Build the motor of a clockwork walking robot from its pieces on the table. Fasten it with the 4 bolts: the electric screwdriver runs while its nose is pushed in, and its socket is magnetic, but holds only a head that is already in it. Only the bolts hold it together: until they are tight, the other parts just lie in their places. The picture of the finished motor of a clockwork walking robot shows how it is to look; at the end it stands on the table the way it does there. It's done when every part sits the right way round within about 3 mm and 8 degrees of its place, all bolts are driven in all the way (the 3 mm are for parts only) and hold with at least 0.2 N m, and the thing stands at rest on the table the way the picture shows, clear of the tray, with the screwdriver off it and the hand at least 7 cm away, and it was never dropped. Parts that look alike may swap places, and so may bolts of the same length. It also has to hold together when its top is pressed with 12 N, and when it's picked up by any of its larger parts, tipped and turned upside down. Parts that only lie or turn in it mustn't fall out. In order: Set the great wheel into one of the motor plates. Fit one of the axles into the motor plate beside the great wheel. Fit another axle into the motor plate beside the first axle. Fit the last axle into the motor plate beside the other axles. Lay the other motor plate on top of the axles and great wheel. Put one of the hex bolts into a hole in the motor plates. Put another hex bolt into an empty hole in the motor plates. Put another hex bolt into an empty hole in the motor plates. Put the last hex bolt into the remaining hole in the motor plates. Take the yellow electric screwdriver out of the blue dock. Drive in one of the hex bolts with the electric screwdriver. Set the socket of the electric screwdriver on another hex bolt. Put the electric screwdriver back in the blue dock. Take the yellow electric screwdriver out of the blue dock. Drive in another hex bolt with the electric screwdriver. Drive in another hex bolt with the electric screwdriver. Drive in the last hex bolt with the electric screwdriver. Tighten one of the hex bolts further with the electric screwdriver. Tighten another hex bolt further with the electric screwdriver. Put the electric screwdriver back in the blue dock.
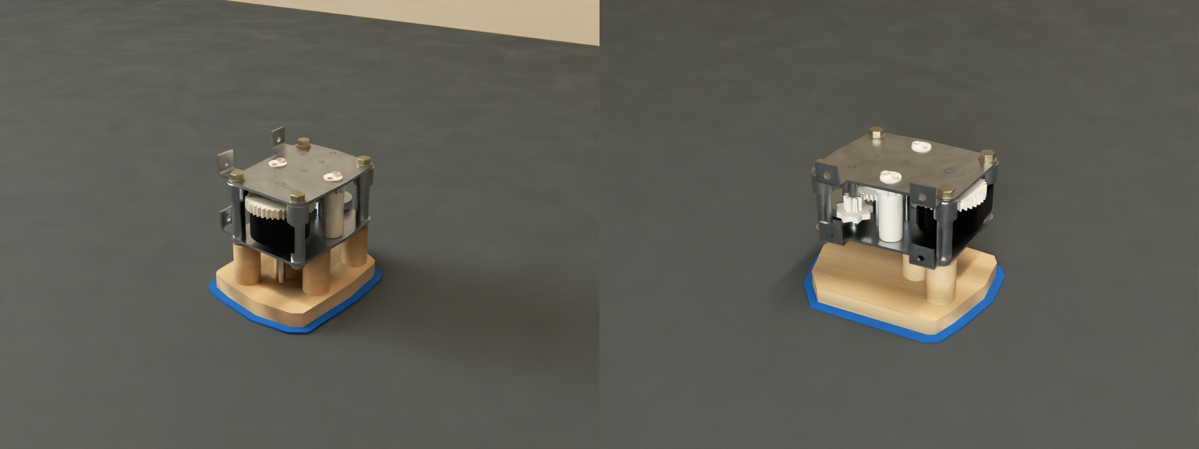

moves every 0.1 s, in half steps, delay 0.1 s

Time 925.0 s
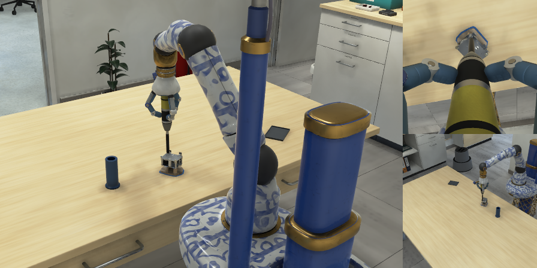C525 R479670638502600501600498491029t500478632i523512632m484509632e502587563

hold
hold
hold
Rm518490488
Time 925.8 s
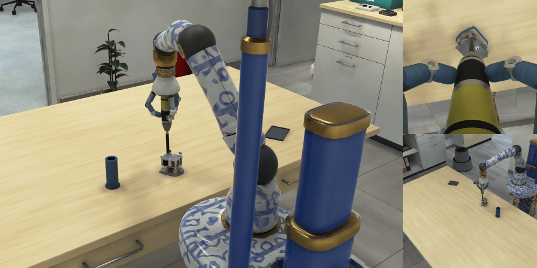C525 R479670638502600501600498491029t500478632i523512632m484509632e502587563

hold
hold
hold
hold
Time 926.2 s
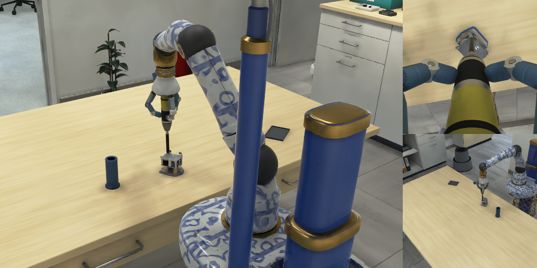C525 R479670638502600501600498491029t500478632i523512632m484509632e502587563

hold
hold
hold
hold
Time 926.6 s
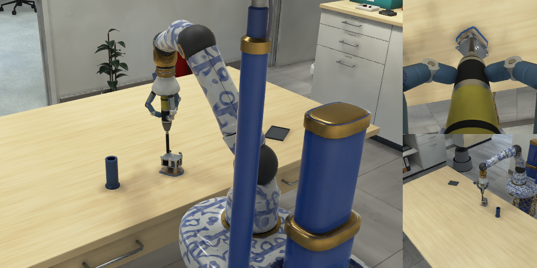C525 R479670638502600501600498491029t500478632i523512632m484509632e502587563

hold
hold
hold
hold
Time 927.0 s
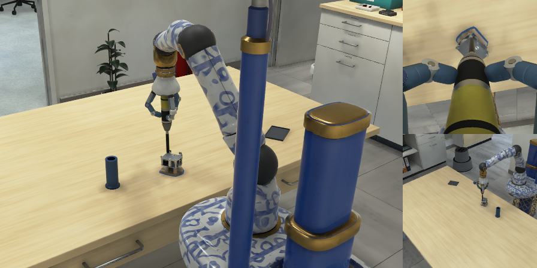C525 R479670638502600501600498491029t500478632i523512632m484509632e502587563

hold
hold
hold
hold
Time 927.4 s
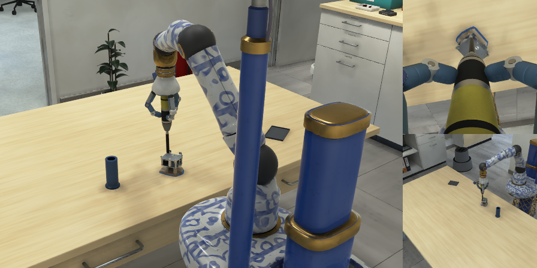C525 R479670638502600501600498491029t500478632i523512632m484509632e502587563

hold
R502500500501500504500
R506500499503500507500
R507500497503500507500
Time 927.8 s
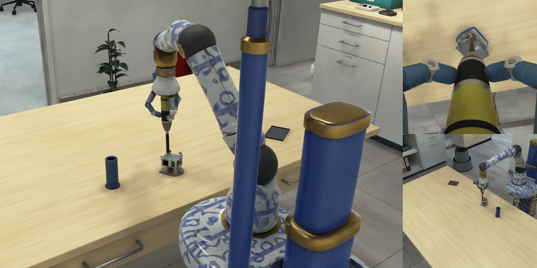C525 R479670638501600501600499491029t500478632i523512632m484509632e502586563

hold
hold
hold
hold
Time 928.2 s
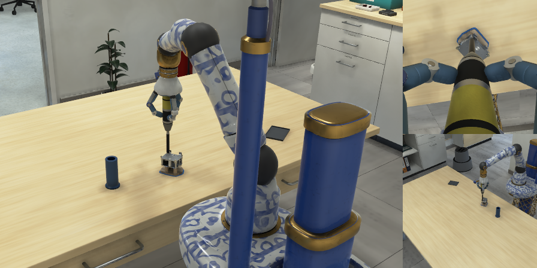C525 R480670638498600502600502491029t500478632i523512632m484509632e504585562

hold
hold
hold
hold
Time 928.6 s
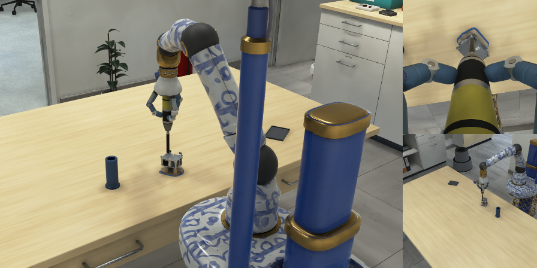C525 R479670638498600502600502491029t500478632i523512632m484509632e504585562

hold
hold
hold
hold
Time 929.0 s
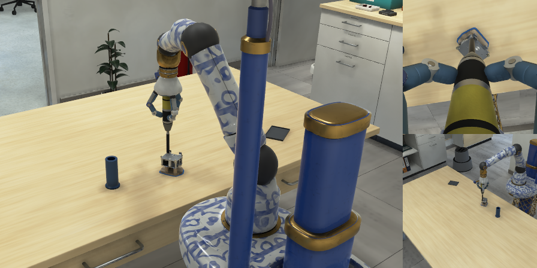C525 R479670638498600502600502491029t500478632i523512632m484509632e504585562

hold
hold
hold
hold
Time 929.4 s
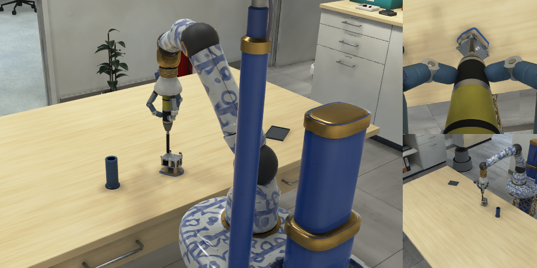C525 R479670638498600502600502491029t500478632i523512632m484509632e504585562

hold
hold
hold
hold
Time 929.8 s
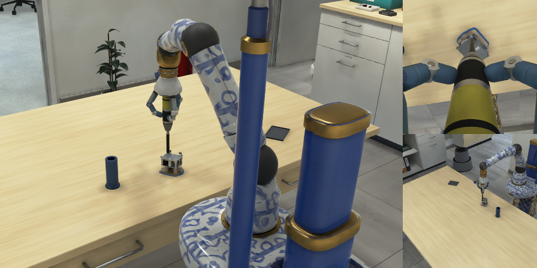C525 R479670638498600502600502491029t500478632i523512632m484509632e504585562

hold
hold
hold
hold
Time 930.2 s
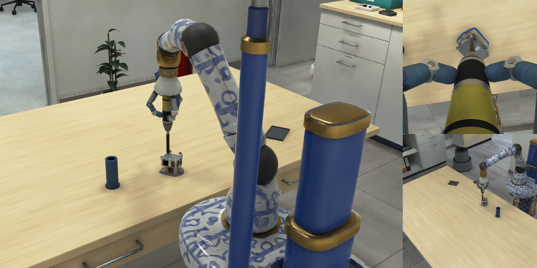C525 R479670638498600502600502491029t500478632i523512632m484509632e504585562

hold
hold
hold
hold
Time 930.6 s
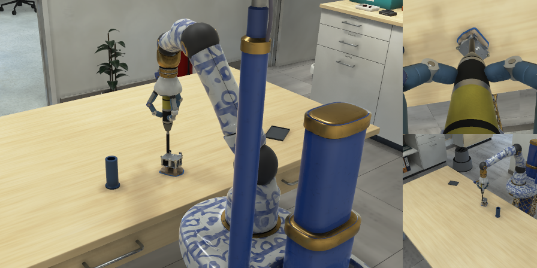C525 R479670638498600502600502491029t500478632i523512632m484509632e504585562

R498500502
R496500501
hold
hold
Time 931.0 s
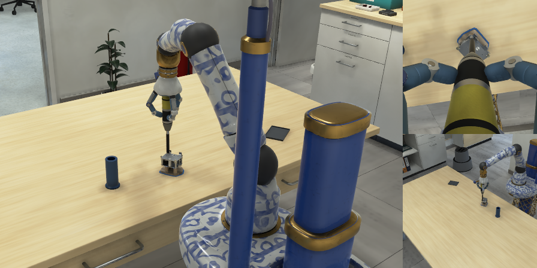C525 R479670638498600502600502491029t500478632i523512632m484509632e504585562

R500500502
hold
hold
hold
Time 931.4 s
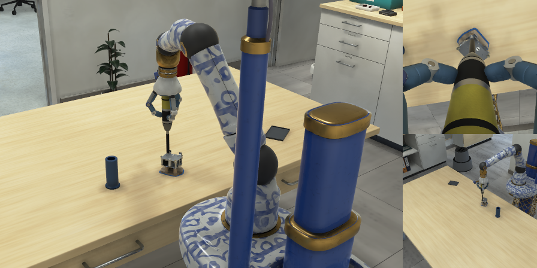C525 R479670638499600502600502491029t500478632i523512632m484509632e504585563

hold
hold
hold
hold
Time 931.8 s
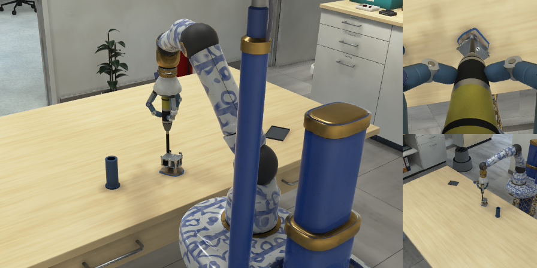C525 R479670638498600501600502491029t500478632i523512632m484509632e504585563

hold
hold
hold
hold
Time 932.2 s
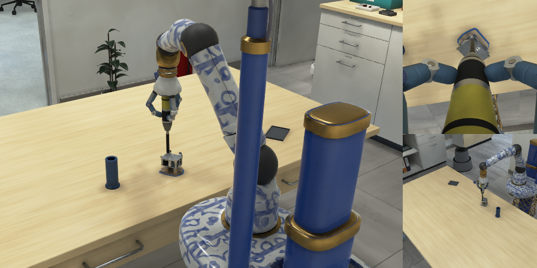C525 R479670638498600501600502491029t500478632i523512632m484509632e504585563

hold
hold
hold
hold
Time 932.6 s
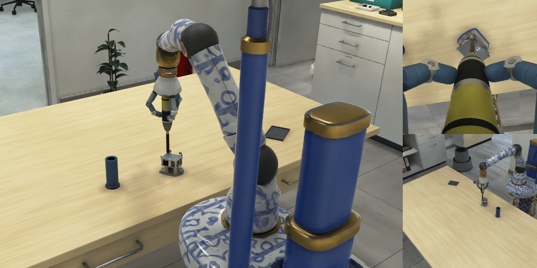C525 R479670638498600502600502491029t500478632i523512632m484509632e504585563

hold
hold
hold
hold
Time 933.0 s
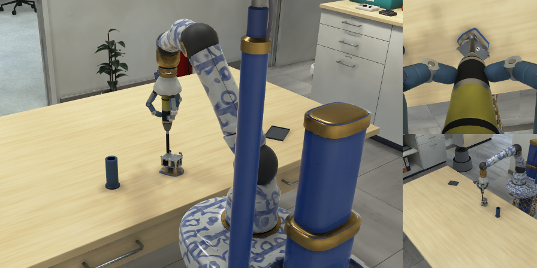C525 R479670638498600502600502491029t500478632i523512632m484509632e504585563

hold
hold
hold
hold
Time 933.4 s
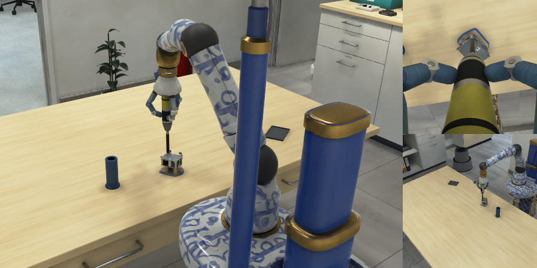C525 R479670638498600502600502491029t500478632i523512632m484509632e504585563

hold
hold
R498500500
R496500501
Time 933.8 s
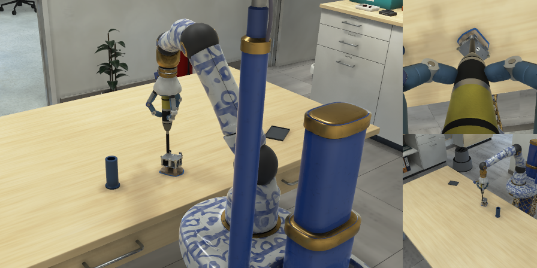C525 R479670638498600502600502491029t500478632i523512632m484509632e504585563

hold
hold
hold
hold
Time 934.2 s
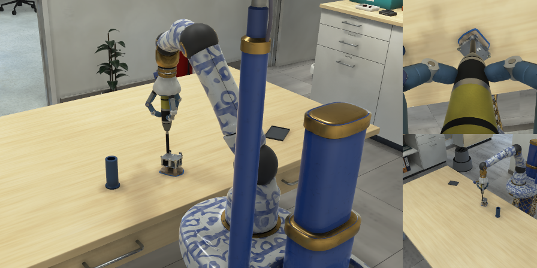C525 R479670638499600502600502491029t500478632i523512632m484509632e503586563

hold
hold
hold
hold
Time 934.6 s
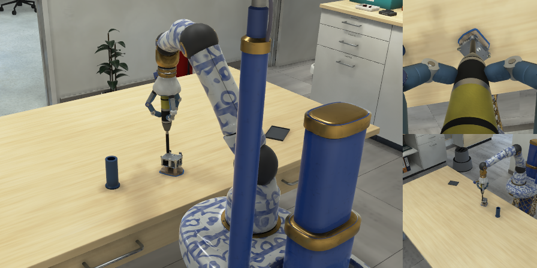C525 R479670638499600502600502491029t500478632i523512632m484509632e503586563

hold
hold
hold
Rm517490488
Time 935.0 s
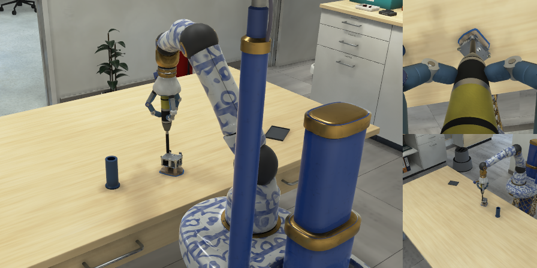C525 R479670638498600502600502491029t500478632i523512632m484509632e503586563

hold
hold
Rt500516487
hold
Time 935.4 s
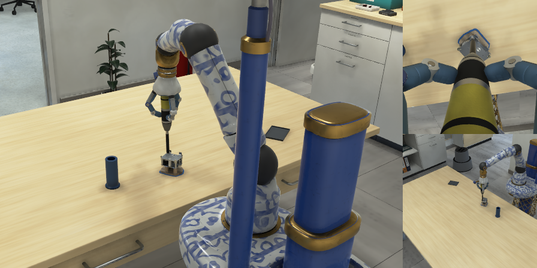C525 R479670638498600502600502491029t500478632i523512632m484509632e503586563

hold
hold
hold
hold
